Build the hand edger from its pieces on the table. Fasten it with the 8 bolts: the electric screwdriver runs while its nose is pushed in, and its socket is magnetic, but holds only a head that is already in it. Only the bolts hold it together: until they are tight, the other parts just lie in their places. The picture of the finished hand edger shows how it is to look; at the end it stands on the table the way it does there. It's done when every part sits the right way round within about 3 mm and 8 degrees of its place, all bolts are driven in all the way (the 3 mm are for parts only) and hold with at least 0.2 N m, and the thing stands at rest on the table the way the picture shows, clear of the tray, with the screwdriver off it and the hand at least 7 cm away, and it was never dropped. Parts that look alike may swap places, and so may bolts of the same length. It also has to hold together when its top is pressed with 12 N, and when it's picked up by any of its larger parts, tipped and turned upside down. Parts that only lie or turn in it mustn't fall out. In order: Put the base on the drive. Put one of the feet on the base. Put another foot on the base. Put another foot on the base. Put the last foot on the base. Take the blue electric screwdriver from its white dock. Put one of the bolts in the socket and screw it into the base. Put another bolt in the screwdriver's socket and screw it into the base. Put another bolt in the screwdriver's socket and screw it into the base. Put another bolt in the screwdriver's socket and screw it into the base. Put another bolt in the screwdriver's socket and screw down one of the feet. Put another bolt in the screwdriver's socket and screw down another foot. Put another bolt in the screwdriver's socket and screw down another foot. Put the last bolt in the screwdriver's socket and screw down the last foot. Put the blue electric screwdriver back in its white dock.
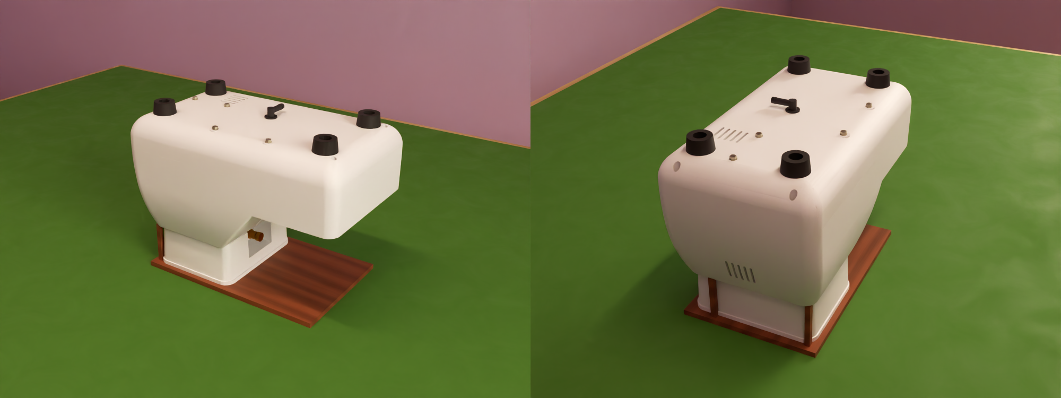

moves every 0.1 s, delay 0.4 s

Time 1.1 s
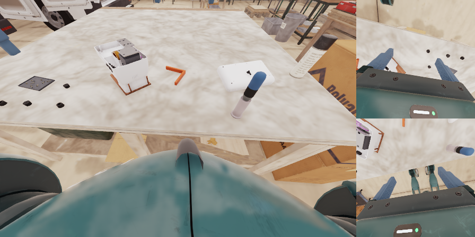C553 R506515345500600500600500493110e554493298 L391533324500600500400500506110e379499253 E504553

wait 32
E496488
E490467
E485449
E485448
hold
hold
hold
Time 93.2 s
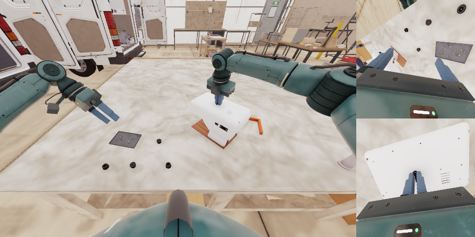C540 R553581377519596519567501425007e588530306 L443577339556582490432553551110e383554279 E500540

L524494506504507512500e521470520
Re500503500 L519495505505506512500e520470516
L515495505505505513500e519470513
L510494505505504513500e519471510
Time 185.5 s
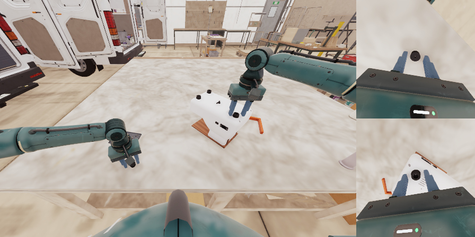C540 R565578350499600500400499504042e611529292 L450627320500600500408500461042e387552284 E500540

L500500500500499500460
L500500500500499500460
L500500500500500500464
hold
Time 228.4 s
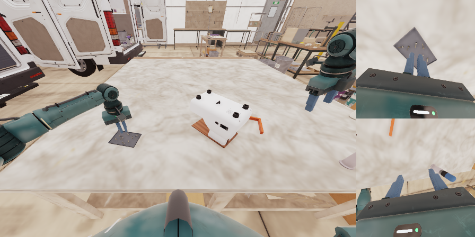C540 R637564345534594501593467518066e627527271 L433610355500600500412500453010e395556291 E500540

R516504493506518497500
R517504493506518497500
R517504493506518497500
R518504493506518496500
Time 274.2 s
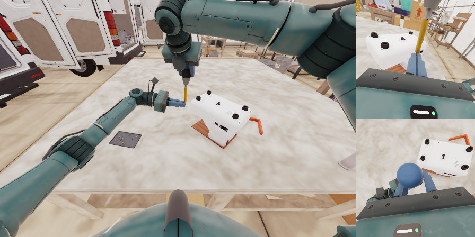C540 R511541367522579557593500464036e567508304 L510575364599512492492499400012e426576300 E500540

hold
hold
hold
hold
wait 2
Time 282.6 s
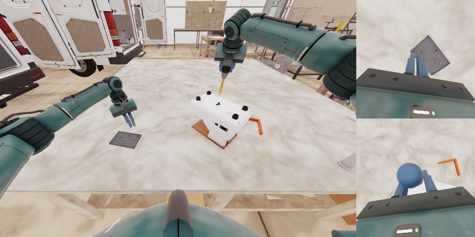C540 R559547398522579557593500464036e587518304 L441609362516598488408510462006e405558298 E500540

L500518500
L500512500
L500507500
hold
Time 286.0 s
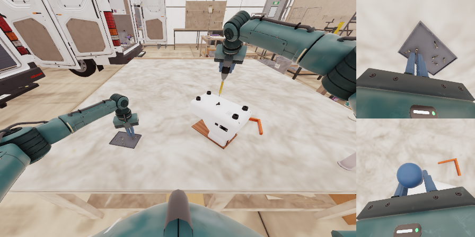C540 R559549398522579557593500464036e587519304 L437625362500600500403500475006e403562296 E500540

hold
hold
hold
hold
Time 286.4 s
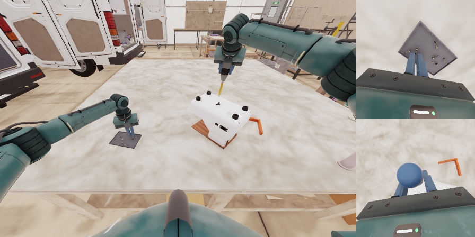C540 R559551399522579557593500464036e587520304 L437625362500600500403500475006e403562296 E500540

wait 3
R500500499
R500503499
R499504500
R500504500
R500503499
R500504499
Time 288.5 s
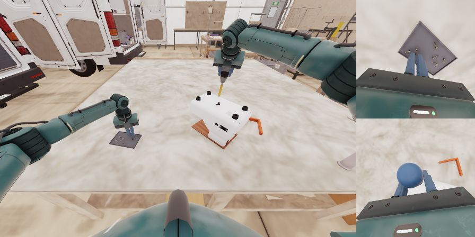C540 R559553399522579558593501464036e588521304 L437625362500600500403500475006e403562296 E500540

R500504500
hold
hold
R500506500
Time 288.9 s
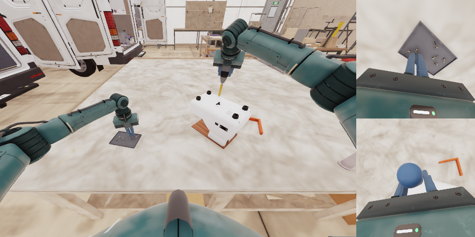C540 R559552398522579558593500464036e588527306 L437624362500600500403500475006e403562296 E500540

hold
R500507500
hold
hold
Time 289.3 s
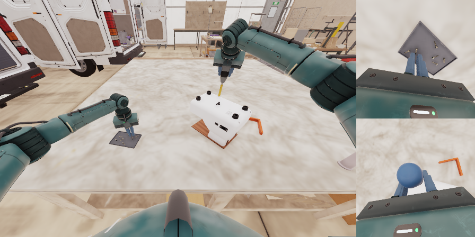C540 R559553398522579558593500464036e588527306 L437624362500600500403500475006e403562296 E500540

hold
hold
R500507501
hold
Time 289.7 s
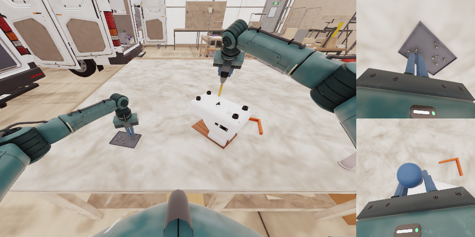C540 R559553398522578558593500464036e588527306 L437624362500600500403500475006e403562296 E500540

hold
hold
R500506500
hold
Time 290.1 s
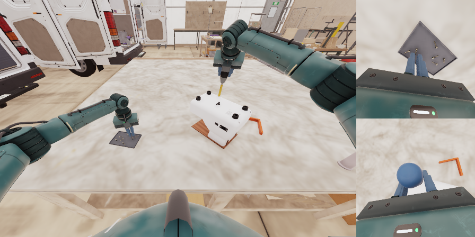C540 R559553399522579558593500464036e588527306 L437624362500600500403500475006e403562296 E500540

R500507500
hold
hold
hold
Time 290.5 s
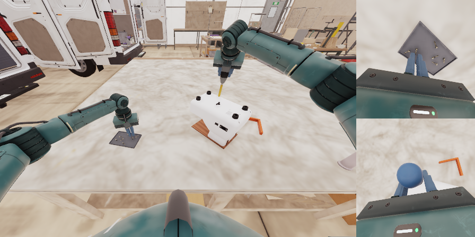C540 R559553399522578558593500464036e588527306 L437624362500600500403500475006e403562296 E500540

hold
R500507501
hold
hold
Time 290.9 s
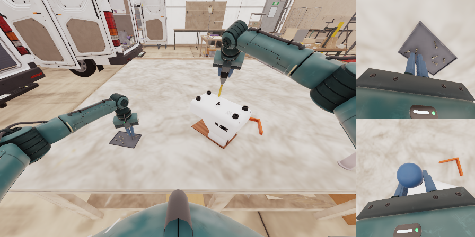C540 R559553398522578558593500464036e588528306 L437624362500600500403500475006e403562296 E500540

hold
hold
R500507500
hold
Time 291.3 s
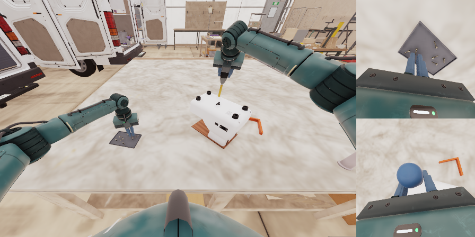C540 R559554399522579558593500464036e588528306 L437624362500600500403500475006e403562296 E500540

hold
hold
hold
hold
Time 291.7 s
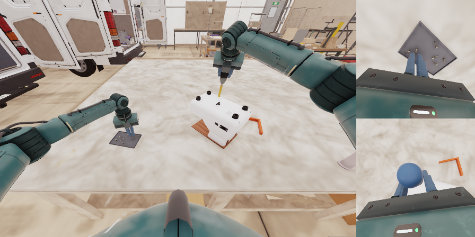C540 R559554399522578558593500464036e588528306 L437624362500600500403500475006e403562296 E500540

R500507500
hold
hold
hold
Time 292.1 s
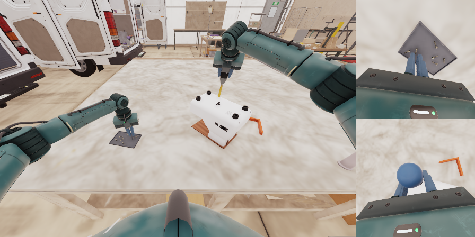C540 R559554399522578558593500464036e588528306 L437624362500600500403500475006e403562296 E500540

hold
hold
R500507500
hold
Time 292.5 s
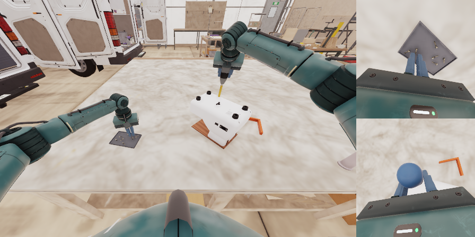C540 R559554398522578558594500465036e588528306 L437624362500600500403500475006e403562296 E500540

hold
hold
hold
hold
hold
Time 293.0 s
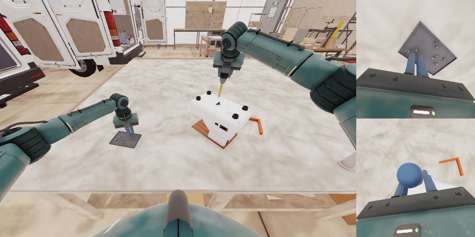C540 R559554398522578558593500464036e588528306 L437624362500600500403500475006e403562296 E500540

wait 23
L500501500500501500500
L500504500
L500508501500501501500
L500510501500502501500
L500509501500502500500
L500508501
L500507501
L500505500
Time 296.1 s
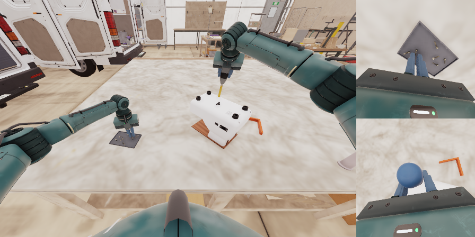C540 R559554398522578558593500464036e588528306 L437627363500600500403500477006e404563296 E500540

L500503500
hold
L500502500500500500494
hold
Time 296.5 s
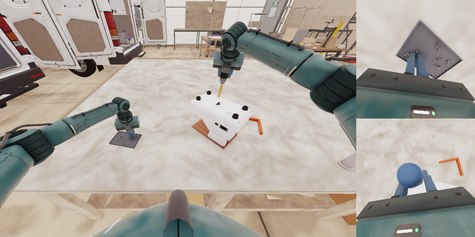C540 R559554398522578558593500464036e588528306 L437630363500600500403500477006e405564296 E500540

hold
R500507501
hold
hold
hold
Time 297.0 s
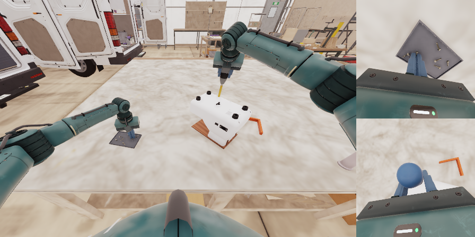C540 R559554399522578558593500464036e588528306 L437630363500600500403500478002e405564296 E500540

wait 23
R500506500 L500500500
R500505500 L501497500
R500502501 L502491500498499499500
R500497501 L503483500497497496500
R499491500499499500500 L506478500495495494500
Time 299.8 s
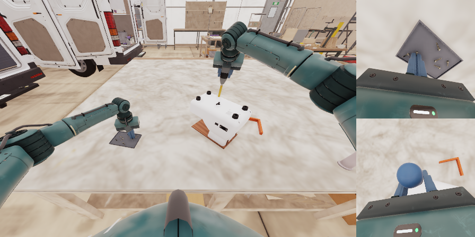C540 R559554399522578558593500464036e588528306 L437630363500600500403500478002e404564296 E500540

R497484499500498500500 L512475499492492491500e505489507
R494473497500497500500 L519474498490490489500
R490471494500495500500 L524478498489489488500
R486473491500494500500 L528483498489490488500
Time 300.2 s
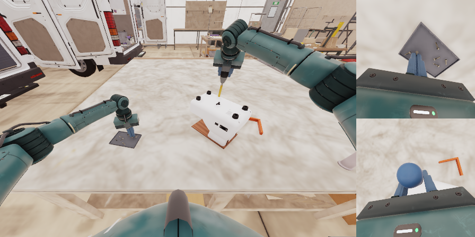C540 R559553398522579557593500464036e587527306 L438623362505600496404504473002e404562296 E500540

R482476489500493500500 L530485499489489488500
R478479486500492500500e500488497 L529486499490489488500
R475483484500492500500 L531488499490489488500
R475486484501492500500 L531490499490490488500
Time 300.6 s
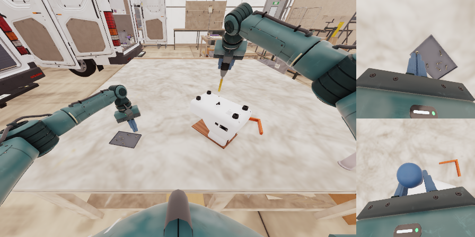C540 R555542396518579558596500471036e586522305 L448614361524596483411514458002e410560300 E500540

R474489484500492500500 L532491499490490488500
R472490483500492500500 L532490499490489488500
R471491482500492500500 L531490499489489488500
R471492481500492500500 L531489500489489488500
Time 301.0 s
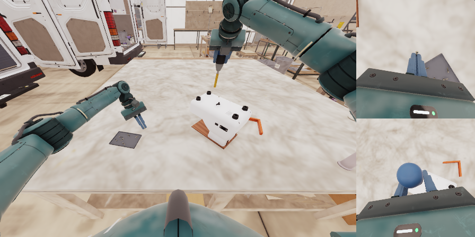C540 R545535390511579560598500482036e586519304 L461609361543586474422522442002e417561303 E500540

R472493481500492500500e496494499 L532489500490489488500
R472495481500492500500 L532488500490489488500
R471497481500492501500 L532488501490489488500
R472500482500492501500 L531488501490490488500
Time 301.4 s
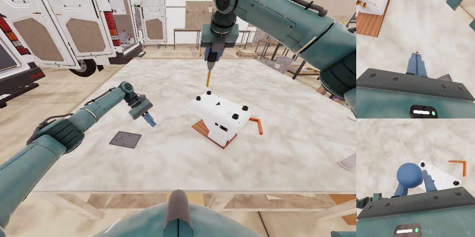C540 R531531381503579561600500495036e584518304 L477604361564571470439524425002e423563305 E500540

R474504482500492500500 L531488501490490488500e506509498
R476508484500492500500 L530486502490489488500
R478511486500493500500 L529485502489489488500
R483513489500494500500 L527483502489489487500
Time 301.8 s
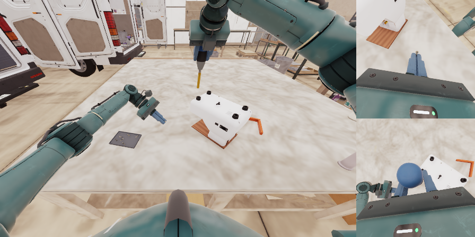C540 R521530374496579561600501506036e582516305 L489599361578556471453521414002e427567305 E500540

R487514492500495500500e501504501 L526480502490489487500
R492514494500496500500 L523478502490489488500
R496512496 L519476503490490489500
R499510498500499500500 L513476503491491490500
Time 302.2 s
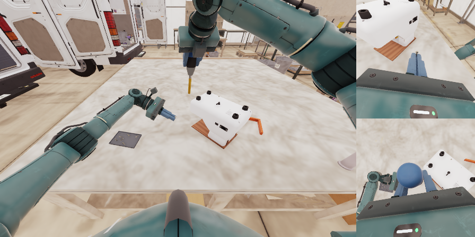C540 R512534368490579561599500516036e581518306 L501593362590536477471513405002e429572303 E500540

R500507500 L508478502494493492500
R500505500 L504483501496495495500
R500503499 L501489500498498497500
R500501499 L500494499
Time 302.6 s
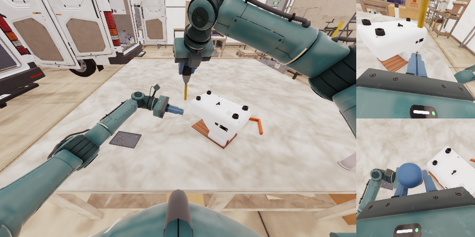C540 R509540367487579560598500520036e582521306 L509583363598518488487503401002e429577301 E500540

R500500500
L500499500
hold
hold
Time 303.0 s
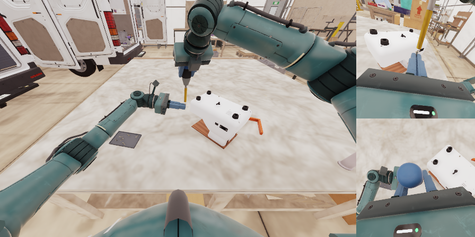C540 R509542367487579560598500520036e583522306 L510578364599513491491500400002e427578300 E500540

hold
hold
hold
hold
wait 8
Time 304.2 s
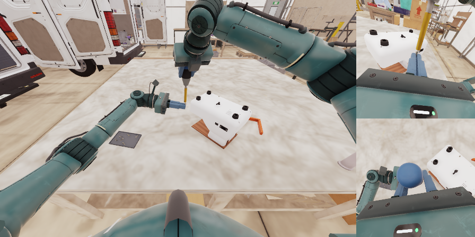C540 R509542367487579560598500520036e583522306 L510577364599513491491500400002e427578300 E500540

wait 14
L500499500
L499498500
L499497500
L500496500
L500496500
L500497501
L499498500
L499498499e495498500
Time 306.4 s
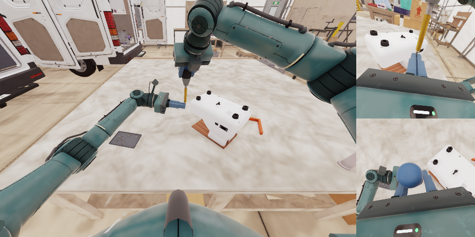C540 R509542367487579560598500520036e583522306 L510576364599513491491500400002e427577300 E500540

hold
L500498498
L501498499
L502499501
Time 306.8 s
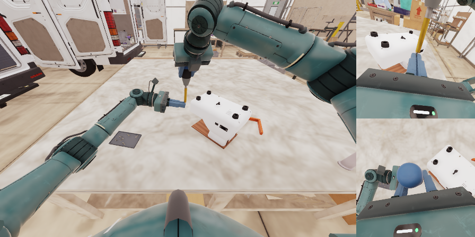C540 R509542367487579560598500520036e583522306 L510575364599513491491500400002e426577300 E500540

L501499502
L499499501
L499500500
hold
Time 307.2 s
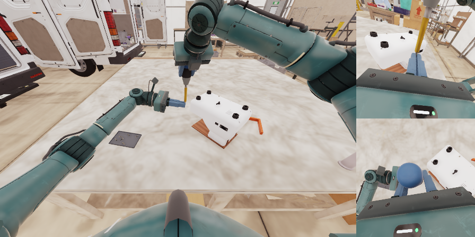C540 R509541367488579560598500520036e583521306 L510575364599513491491500400002e426576301 E500540

hold
hold
hold
hold
hold
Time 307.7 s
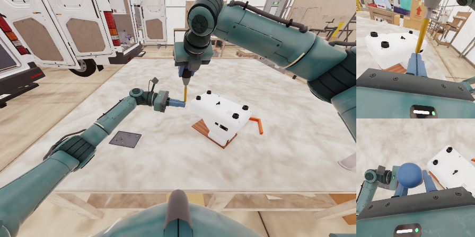C540 R509542367487579560598500520036e583522306 L510575364599513491491500400002e426576301 E500540

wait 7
R499500499
R498500500499498500500
R497500500499491500500
R498500499500484500500
R499500499500481501500
R499499499499481501500 L501499499
R498499499499481501500
R497498498500480500500e508505498
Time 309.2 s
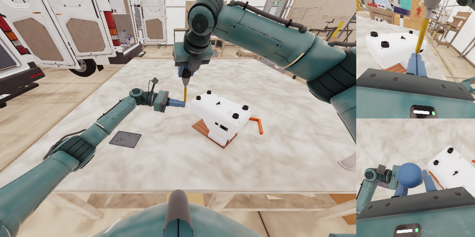C540 R509542367483579559596500529036e585523306 L510575364599513491491500400002e426576301 E500540

R498498498500480501500
R499498498500481501500
R499499499500481501500
R499499499500481501500
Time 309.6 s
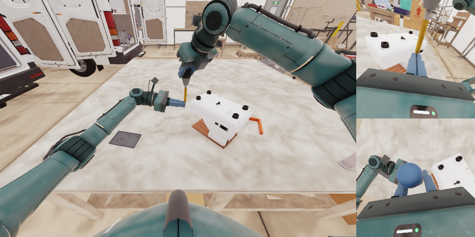C540 R508542366467579551584500554036e588527305 L510575364599513491491500400002e426576300 E500540

R499499498500481501500
R499499498500481500500
R499498498500481500500
R499498498500481501500
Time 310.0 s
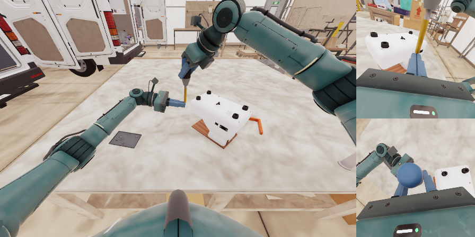C540 R507542366453579539565501576036e590530305 L510575364599513491491500400002e426576300 E500540

R499499498500481501500
R499499498500482501500
R499499498500489500500
hold
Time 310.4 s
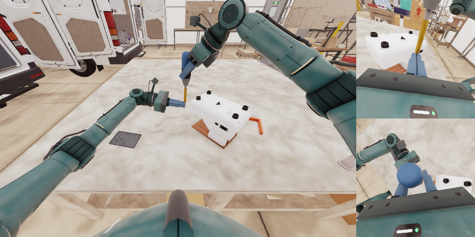C540 R507542365444579524541501591036e587533307 L510575364599513491491500400001e426576300 E500540

R500498499
R501497499
hold
hold
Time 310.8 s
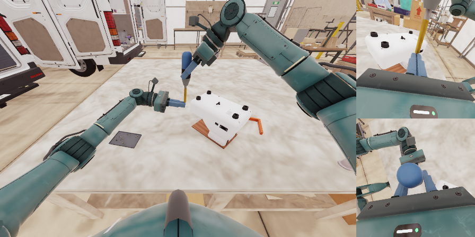C540 R507542364440579513521500598036e584533308 L510575364599513491491500400002e426576300 E500540

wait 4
L500501500500499501515
L500502500500499501511
L500501500500500500500
hold
hold
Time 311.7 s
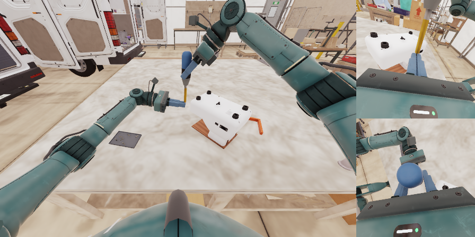C540 R507542364440579513522500598036e585533308 L510575364599512491491500400001e426576300 E500540

hold
L500499500
hold
hold
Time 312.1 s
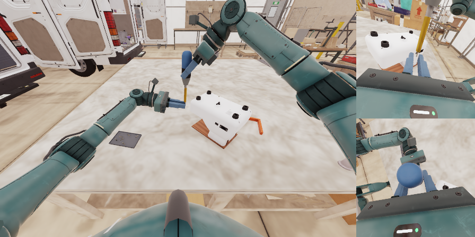C540 R507542364440579513521501598036e584533308 L510575364599513491491500400012e426577300 E500540

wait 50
R500496500 L497499499
R500491500 L492498499499499501497
R504482499e500488498 L484497496498497504507
R509474498 L476495492497496507500
R520471497 L470493487496495511500
R530472496 L465491484495493513500
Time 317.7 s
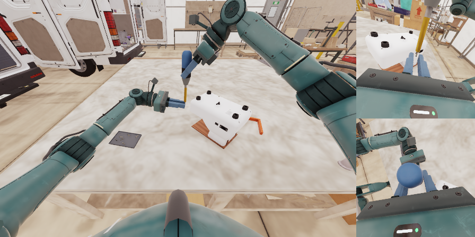C540 R507540364440579512522501598036e584532308 L509575364599513492492499400012e425576300 E500540

R541479495 L462492480494491515500
R547488494 L462494479494491515500
R551495493e532502485 L460496479493492515500
R551499491 L459498479493492515500
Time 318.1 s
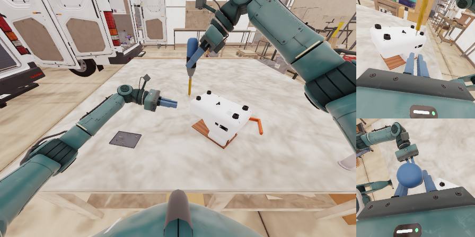C540 R515529363440579513521501598036e586526306 L497572359596527499501493400009e410574295 E500540

R550504491 L458500479493492515500
R549509492 L458502480493492515500
R548513494 L458504483494492515500
R546517495 L457508485494492515500
